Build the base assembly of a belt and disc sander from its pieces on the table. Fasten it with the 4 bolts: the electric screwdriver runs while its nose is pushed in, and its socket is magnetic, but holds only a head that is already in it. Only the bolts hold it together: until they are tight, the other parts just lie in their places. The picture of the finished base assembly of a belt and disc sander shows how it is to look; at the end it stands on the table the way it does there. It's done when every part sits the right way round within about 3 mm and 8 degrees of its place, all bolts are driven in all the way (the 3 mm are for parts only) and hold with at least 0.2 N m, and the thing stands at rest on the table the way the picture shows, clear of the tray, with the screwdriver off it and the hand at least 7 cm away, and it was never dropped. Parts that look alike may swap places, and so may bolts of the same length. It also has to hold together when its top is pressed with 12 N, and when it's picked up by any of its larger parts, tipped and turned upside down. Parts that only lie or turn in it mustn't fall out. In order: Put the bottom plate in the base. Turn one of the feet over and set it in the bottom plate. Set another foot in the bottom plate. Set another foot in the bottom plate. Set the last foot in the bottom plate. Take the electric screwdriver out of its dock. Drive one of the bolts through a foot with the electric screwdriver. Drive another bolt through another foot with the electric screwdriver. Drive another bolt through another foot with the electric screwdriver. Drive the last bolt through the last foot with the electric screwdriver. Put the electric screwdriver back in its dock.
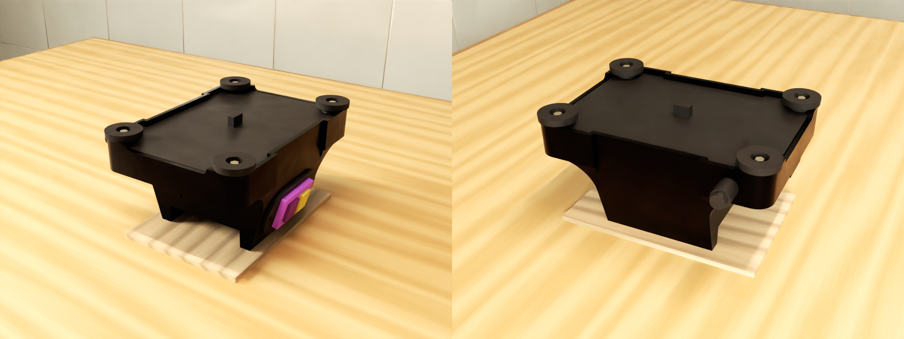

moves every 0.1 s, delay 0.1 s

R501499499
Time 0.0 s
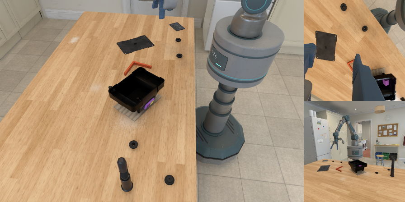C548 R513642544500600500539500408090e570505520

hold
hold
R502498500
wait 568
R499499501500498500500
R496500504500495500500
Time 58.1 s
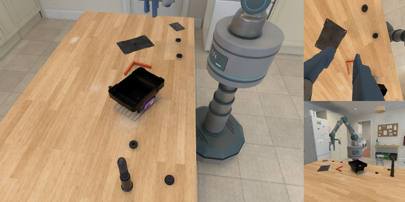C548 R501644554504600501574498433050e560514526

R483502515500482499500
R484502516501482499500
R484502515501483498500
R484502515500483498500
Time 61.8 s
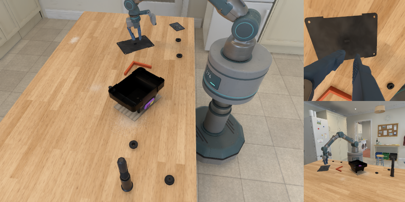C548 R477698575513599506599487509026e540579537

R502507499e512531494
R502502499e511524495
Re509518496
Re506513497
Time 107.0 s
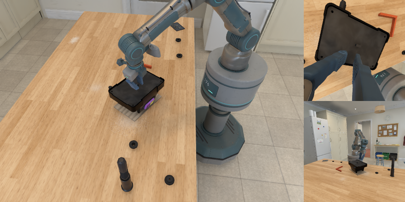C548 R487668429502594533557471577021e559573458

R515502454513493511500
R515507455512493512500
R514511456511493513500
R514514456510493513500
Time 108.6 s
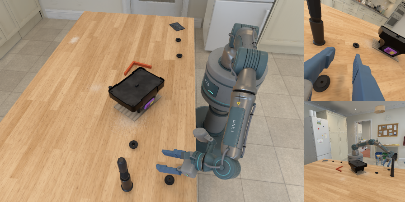C548 R515694351418542539540492591052e591619405

R513517474497492510500
R509519483497495506500
R505518491498497504500
R502515498
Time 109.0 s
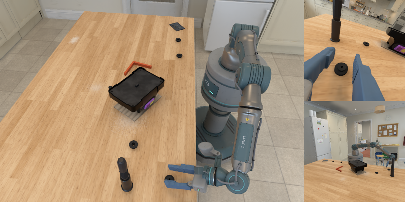C548 R519702342411534531533500594052e596630401

R501509501500499500500
R500502501
hold
hold
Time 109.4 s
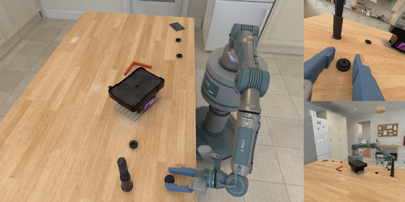C548 R519705342411534530532500595052e596633401

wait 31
R501500502
R501502503
R500503502
R500502502
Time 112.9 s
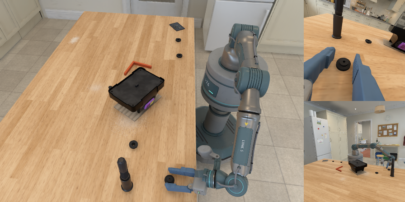C548 R519706342411534530532500595052e596633401

R501502502
R501501501
R500501501
R500500501
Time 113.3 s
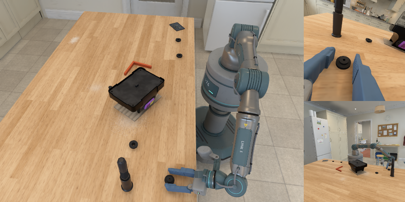C548 R519708342411534530532500595052e596634401

hold
R501499501
R501500502
hold
R500498501
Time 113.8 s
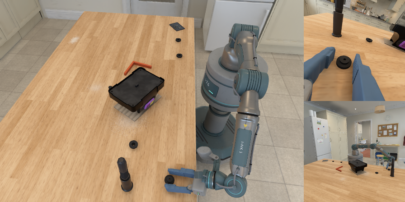C548 R519708342411534530532500595052e596635400

R501498502
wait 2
R500498501
hold
R500498501500500500492
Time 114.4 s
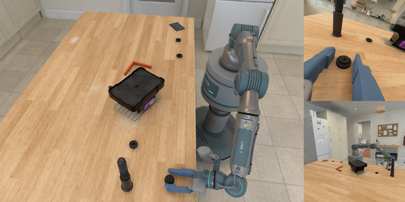C548 R519708342411534530532500595052e596635401

hold
R500498499499500500485
hold
hold
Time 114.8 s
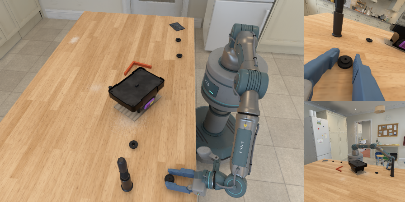C548 R519708341411534530532500595040e596635400

R500497501
R500496501500500500497
R501494501
R501492502
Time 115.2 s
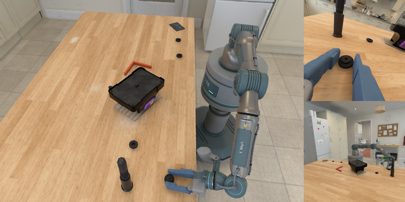C548 R519707341411534530532500595040e596635401

R501493502
hold
hold
hold
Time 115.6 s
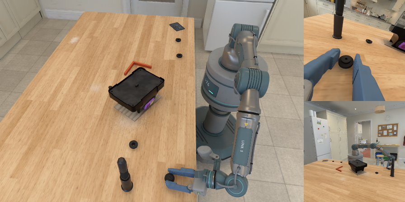C548 R519706341411534530532500595040e596633401

hold
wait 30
R501498501499501498500
R501498501498502495500
R500498502496503490500
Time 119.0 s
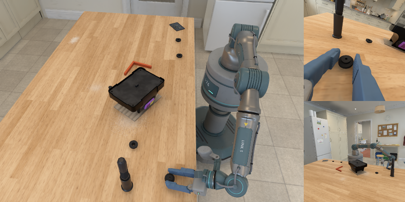C548 R519706341413538531533500594040e595633401

R500498502495505486500
R501498502493506485500
R502499502492506484500
R502499502492507484500
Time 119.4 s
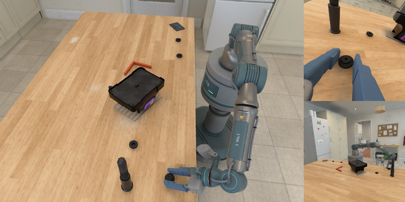C548 R519706341426558533541500591040e591627403

R501498501492507484500
R502500502492506484500
R502499502491506484500
R502499502490506485500
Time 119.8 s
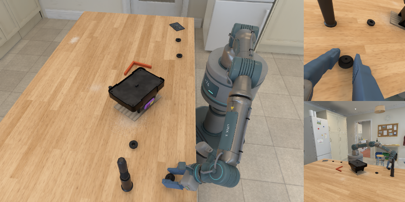C548 R520706341445578531550500587040e586623405

R502499501490506485500
R503499501490506485500
R502500501490507485500
R502500501490507485500
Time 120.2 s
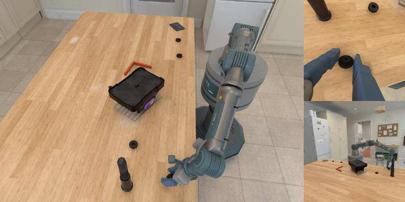C548 R521707341467591523558500581040e579618409

R502499501489506486500
R503499501488506486500
R503500501488506486500
R502500500488506487500
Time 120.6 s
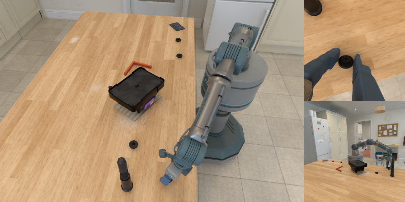C548 R521707341488599509566501576040e572613414

R503500500488507487500
R503499500487507487500
R502499501487506487500
R503499500486506488500
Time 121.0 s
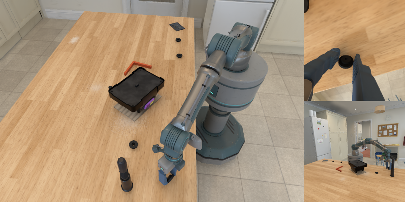C548 R522708340507599491573501569040e566608420

R503499499486506488500
R503499500487506489500
R502499500488506490500
R502499500490505492500
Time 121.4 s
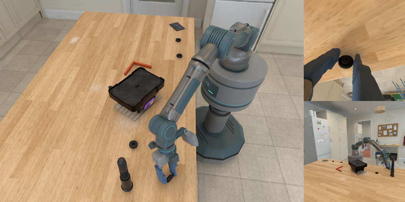C548 R523708339521593471579501561040e561604425

R501499500492503494500
R502498501495502497500
R501498501498501499500
hold
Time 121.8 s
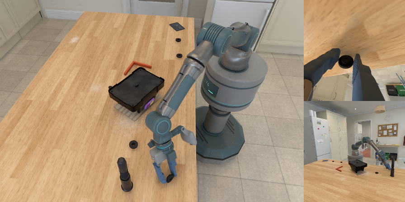C548 R524708339525590463581501559040e560603427

hold
hold
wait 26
R500500502
R500501502
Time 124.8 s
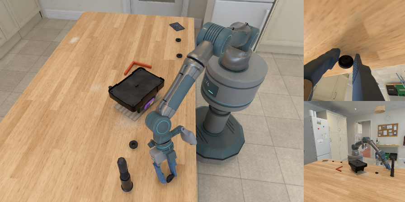C548 R523709339525590464581501559040e560603427

R501501501
R501501501
R500500502501500501500
R499499503503500502500
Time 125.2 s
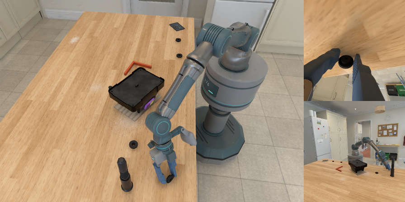C548 R523710339525590464581501559040e560604427

R498499504505500503500
R498500505507500505500
R498500506509500507500
R498501506510500507500
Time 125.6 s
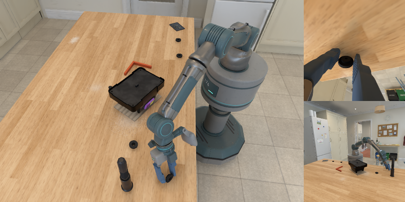C548 R522709341519594473581501559040e562604425

R498502506511500507500
R497503507511500508500
R497503506511500508500
R498504505511500508500
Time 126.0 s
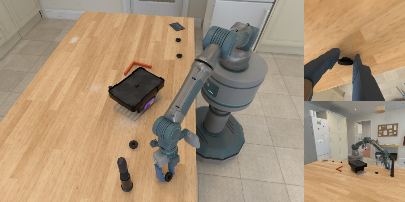C548 R521709343508599487581501559040e565605422

R499504504510500507500
R499504504509500506500
R499504504507500504500
R500504503505500503500
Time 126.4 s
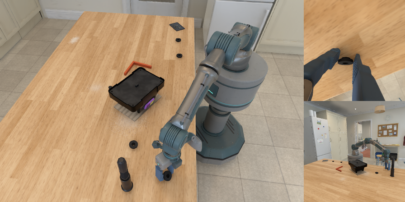C548 R520710344499600499581501559040e568609419

R501503503503500502500
R501503503502500501515
R501503503501500499507
hold
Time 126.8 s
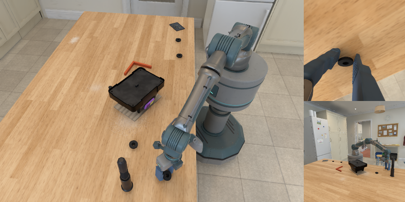C548 R519710344497600501581501559040e568609418

hold
hold
hold
hold
